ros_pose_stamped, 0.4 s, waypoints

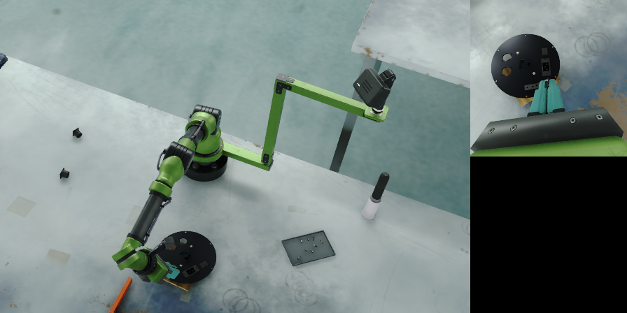R 482 114 847, -47 38 -80, 49 86 12, 6. Camera 1297 494 2383, -64 -19 -75, -37 92 9
pose: {position: {x: 0.4823, y: 0.1144, z: 0.8469}, orientation: {x: -0.225, y: -0.920, z: -0.137, w: 0.289}}
gripper: {position: 0.0060}

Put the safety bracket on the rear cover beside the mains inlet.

pose: {position: {x: 0.4894, y: 0.1392, z: 0.8199}, orientation: {x: -0.274, y: -0.900, z: -0.103, w: 0.323}}
gripper: {position: 0.0054}
